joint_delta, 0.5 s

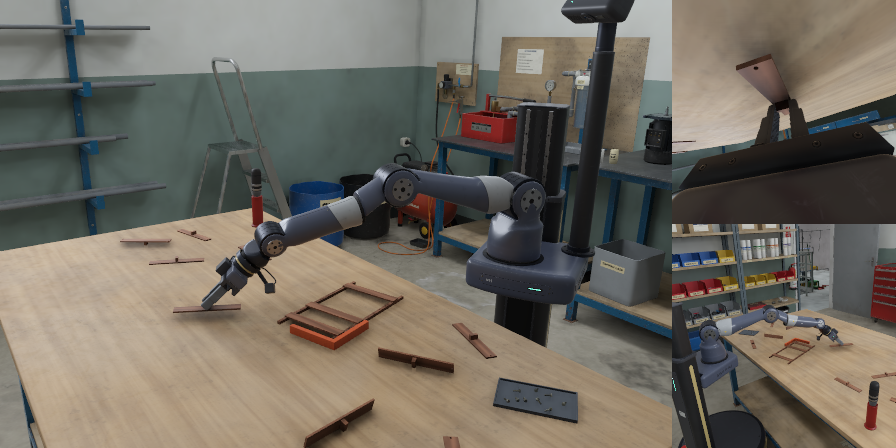R joints 43 86 18 -14 31 -160, 651 -596 38, 42 -57 -70, 81 59 1, 17. Torso joints 455. Base. Camera 1669 334 660, -83 -47 -30, -49 87 0

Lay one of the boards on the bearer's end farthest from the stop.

R502426514534626636495
